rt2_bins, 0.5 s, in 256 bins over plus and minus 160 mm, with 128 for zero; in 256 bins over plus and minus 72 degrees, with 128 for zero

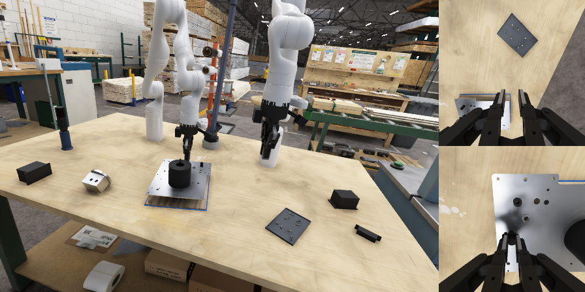R 331 -2 89, 0 0 -100, 96 28 0, 12. L 500 318 256, 0 0 -100, 96 27 0, 23. Camera 1110 328 501, -89 -22 -39, -28 95 10

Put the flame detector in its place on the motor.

0 127 126 127 128 128 128 255 128 128 128 128 128 128 187
